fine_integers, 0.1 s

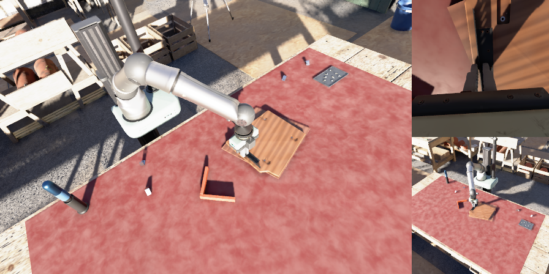R 601 237 33, 0 0 -100, -5 100 0, 8. Base. Camera 1002 -105 808, -57 27 -77, 58 80 -15
60096,23742,3288,-820,31404,37,823,0,0,0

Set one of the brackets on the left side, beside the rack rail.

59993,23551,4788,-682,31406,38,911,1,4,0
